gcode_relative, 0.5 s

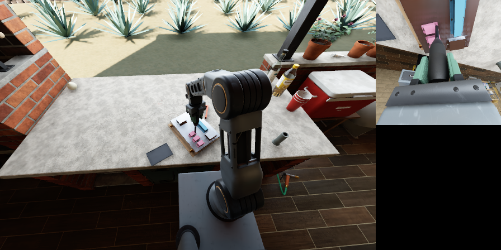R 466 80 203, -15 -9 -98, 53 -85 0, 37. Base. Head -4 54. Camera 12 161 764, 59 -4 -81, -7 -100 0

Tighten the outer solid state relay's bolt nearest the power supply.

G91 G1 X0.0 Y-0.4 Z10.2 A0.0 B0.0 C0.0 S0.0
